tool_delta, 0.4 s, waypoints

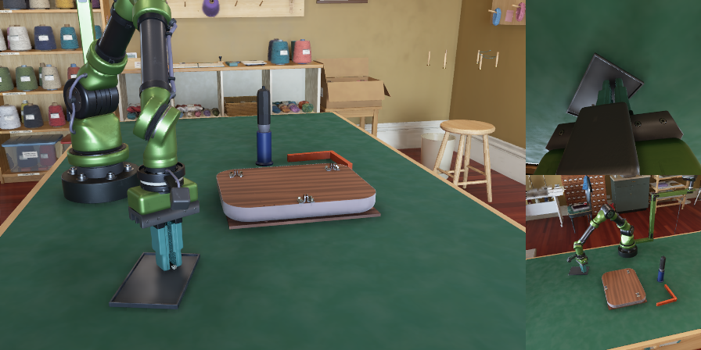R -153 360 672, 0 100 0, 79 0 61, 10. Camera 375, 0 32 95, 100 1 0

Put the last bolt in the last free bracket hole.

R500500501500500500497
